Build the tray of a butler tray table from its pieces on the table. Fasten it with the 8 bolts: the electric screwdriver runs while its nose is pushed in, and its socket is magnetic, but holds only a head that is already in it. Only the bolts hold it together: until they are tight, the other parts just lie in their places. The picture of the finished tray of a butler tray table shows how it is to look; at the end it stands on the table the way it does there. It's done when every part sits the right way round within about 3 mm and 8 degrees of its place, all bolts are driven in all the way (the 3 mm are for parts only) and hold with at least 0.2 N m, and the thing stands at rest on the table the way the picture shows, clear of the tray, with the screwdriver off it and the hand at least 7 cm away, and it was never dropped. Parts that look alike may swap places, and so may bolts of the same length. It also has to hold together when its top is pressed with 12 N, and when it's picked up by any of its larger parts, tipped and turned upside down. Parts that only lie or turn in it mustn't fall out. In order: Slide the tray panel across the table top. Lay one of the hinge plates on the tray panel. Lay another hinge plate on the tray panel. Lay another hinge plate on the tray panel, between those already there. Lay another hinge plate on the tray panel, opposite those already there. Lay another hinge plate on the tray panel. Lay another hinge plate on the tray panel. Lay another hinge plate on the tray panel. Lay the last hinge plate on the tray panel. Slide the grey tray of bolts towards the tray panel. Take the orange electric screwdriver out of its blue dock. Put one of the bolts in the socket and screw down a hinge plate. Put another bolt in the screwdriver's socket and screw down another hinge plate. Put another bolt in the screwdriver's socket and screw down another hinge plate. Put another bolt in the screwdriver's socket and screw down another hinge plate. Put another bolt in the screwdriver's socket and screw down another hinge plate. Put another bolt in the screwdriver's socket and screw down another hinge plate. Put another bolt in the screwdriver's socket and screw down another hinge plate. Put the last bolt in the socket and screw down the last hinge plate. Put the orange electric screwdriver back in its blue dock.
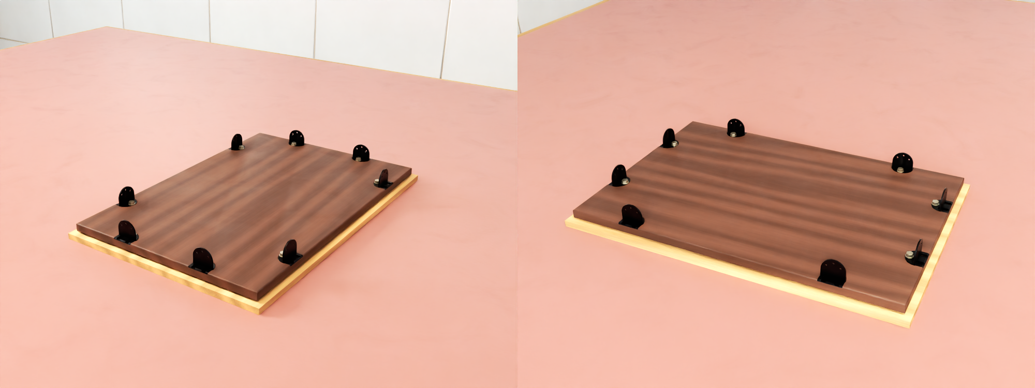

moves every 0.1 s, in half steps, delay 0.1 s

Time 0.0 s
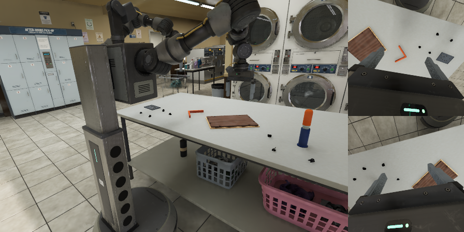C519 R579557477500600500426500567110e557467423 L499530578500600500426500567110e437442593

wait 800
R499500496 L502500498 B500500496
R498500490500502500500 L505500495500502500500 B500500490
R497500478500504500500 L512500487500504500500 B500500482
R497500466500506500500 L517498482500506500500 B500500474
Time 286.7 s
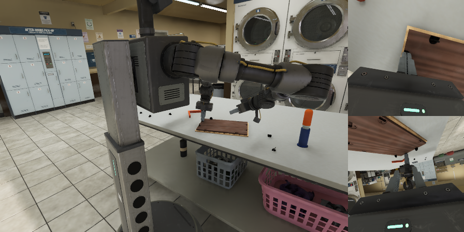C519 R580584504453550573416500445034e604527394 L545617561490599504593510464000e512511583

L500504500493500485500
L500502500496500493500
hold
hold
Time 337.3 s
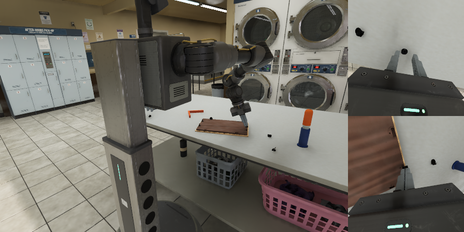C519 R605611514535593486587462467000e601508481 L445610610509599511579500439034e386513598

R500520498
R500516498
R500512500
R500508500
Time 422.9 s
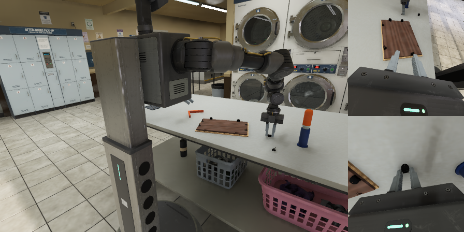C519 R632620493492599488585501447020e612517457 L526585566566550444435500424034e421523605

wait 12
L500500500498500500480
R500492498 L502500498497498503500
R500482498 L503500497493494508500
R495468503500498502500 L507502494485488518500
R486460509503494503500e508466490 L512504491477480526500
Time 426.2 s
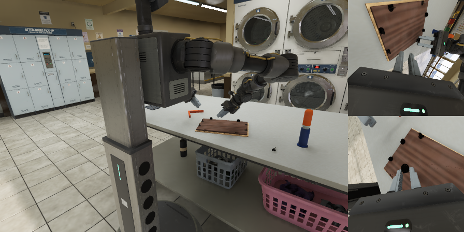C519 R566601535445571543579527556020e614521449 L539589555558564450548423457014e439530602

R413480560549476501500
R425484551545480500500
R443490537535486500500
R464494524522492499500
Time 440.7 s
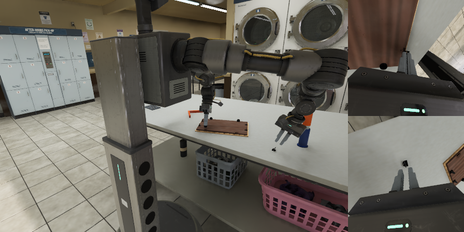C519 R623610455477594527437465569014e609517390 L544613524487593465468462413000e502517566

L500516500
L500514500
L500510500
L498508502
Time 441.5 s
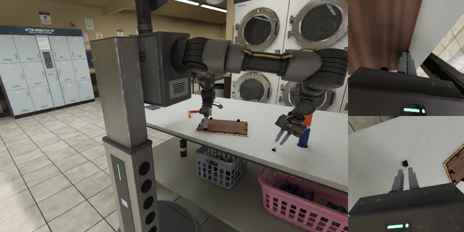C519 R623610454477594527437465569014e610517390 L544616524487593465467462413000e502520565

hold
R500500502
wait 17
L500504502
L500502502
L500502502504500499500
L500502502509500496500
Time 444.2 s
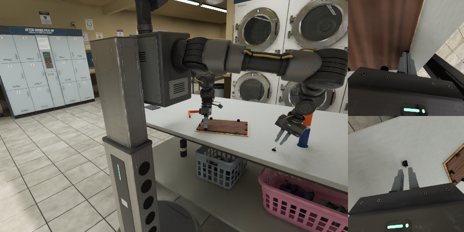C519 R623610455477594527437465569014e610517390 L545616524492597477466475409000e503518565

L500506498528500490500
L500506498525500490500
L500504498519500494500
L500504498513500495500
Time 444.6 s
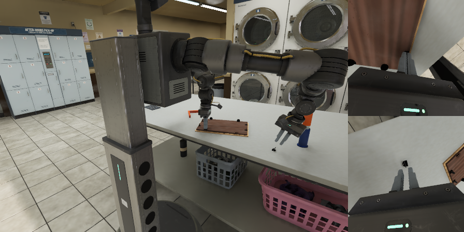C519 R623610455477594527437465569014e610517390 L544617524499600495465495407000e505515561

Le503508495
Re502496502
hold
hold
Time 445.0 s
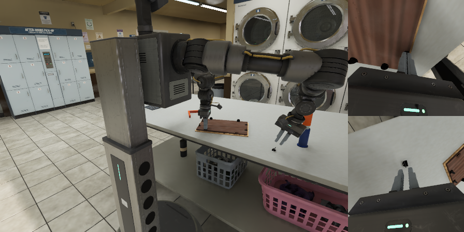C519 R623610455477594527437465569014e610517390 L544617523500600500465500406000e506516559

hold
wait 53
L500502500500500500514
hold
hold
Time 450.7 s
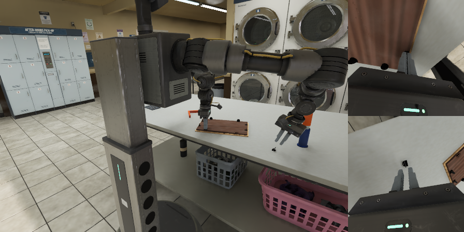C519 R623610455477594527437465569014e610517390 L544617523500600500465500406000e506516559

hold
hold
R498504500 L500496498
R496510501 L500490498
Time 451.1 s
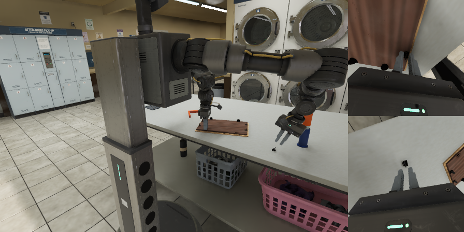C519 R623610455477594527437465569014e610517390 L544617523500600500465500406014e506516559

R492520502498498500500 L500480500
R491528504 L500470502
R489534506 L498464502
R490532508 L498462502
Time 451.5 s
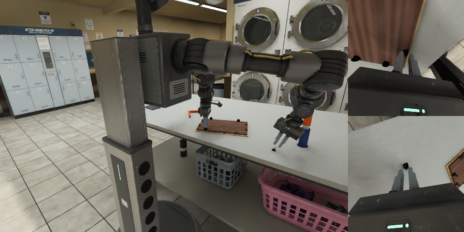C519 R622615455476594526437465569014e610518391 L545613523500600500465500406014e506513560

R492526508 L498468500
R495514505 L500478500
L498488500
hold
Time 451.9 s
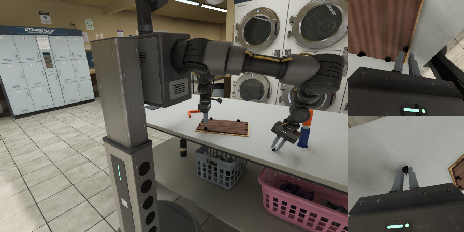C519 R620620456476594526437465569014e610521393 L544607524500600500465500406014e506509561

R500500502
R500500502500498500486
hold
hold
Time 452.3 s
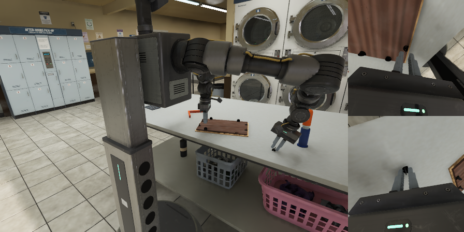C519 R620620457476594526436465569005e610521394 L544607524500600500465500406014e506508561

L500500500
hold
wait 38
R498492500
R498482498
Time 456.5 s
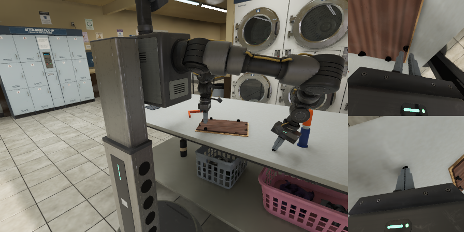C519 R620620457476594525436465569000e610521394 L544607524500600500465500406014e506508561

R496466501
R495454503500496500500
R489452515499484496500
R483458526498468490500
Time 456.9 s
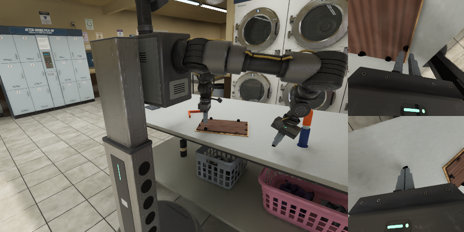C519 R619612457476594525435465567000e610519392 L544607524500600500465500406014e506508561

R472472547497448486500
R460488562495432485500
R451498574493418485500e529506610
R452500578491412488500
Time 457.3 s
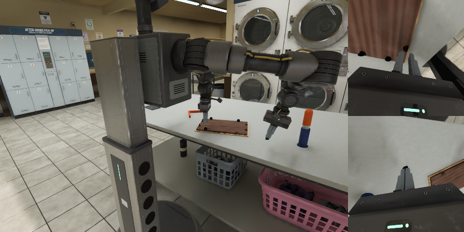C519 R613608467478596514411474538000e613518400 L544607523500600500465500406014e506508561

R452498578492408490500e520478645
R451496576490408494500e511460653
R455496575489410498500e499452660
R454498578488410503500e484458667
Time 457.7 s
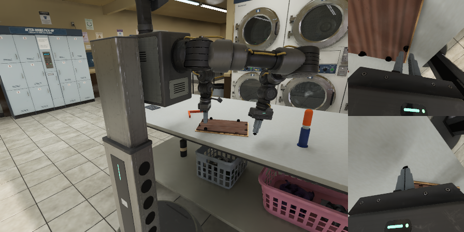C519 R603608482481598494405480478000e617514428 L544607524500600500465500406014e506508561

R454498578487412507500
R449498577488412511500e451484656
R450498572489418515500
R459500562489430515500
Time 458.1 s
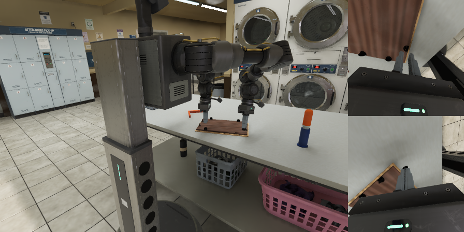C519 R594607498485596475437472428000e612508461 L544606524500600500465500406014e506509562

R471504543490448512500e447498592
R481502533494466510500e457486567
R491502514497482505500
hold
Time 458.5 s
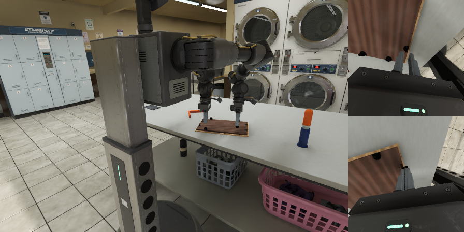C519 R588608507487593465466463414000e601507481 L544607524500600500465500406014e506508561

hold
hold
L500500500
hold
hold
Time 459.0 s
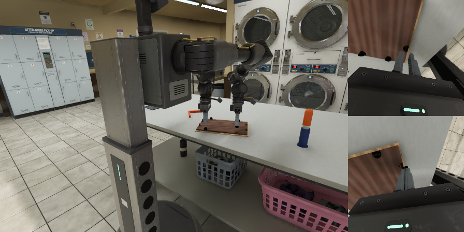C519 R588608507488593465467463413000e600506482 L544607524500600500465500406014e506509561

hold
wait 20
R500504500500500502500
R502508498
R502516500500502502500
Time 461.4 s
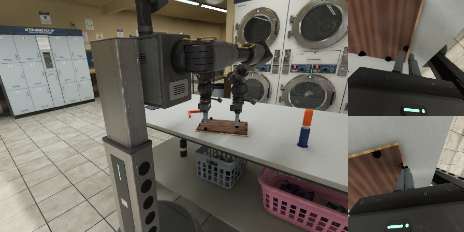C519 R588608507487593465467463413000e600507482 L544607524500600500465500406014e506509561

R502520502
R500522502
R500520502
R500518502
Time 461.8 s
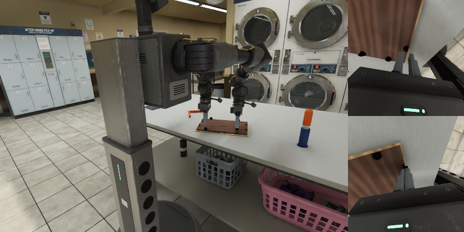C519 R588612507486593465467462413000e599509482 L544607524500600500465500406014e506509561

R500514500
R500510500
R500508500
R498506500
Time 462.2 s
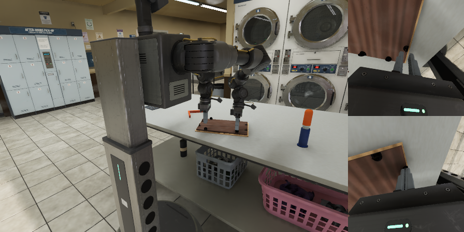C519 R589615507486593465467463413000e599512483 L544607524500600500465500406014e506509561

R500506498
hold
R500502498
hold
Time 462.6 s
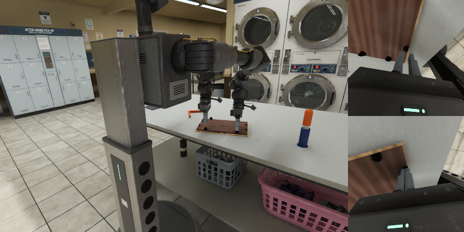C519 R589616507486593465467463413000e599513483 L544607524500600500465500406014e506509561

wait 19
R498500502
R499500504502500500500
R499500504506500499500
R500502500511500495500
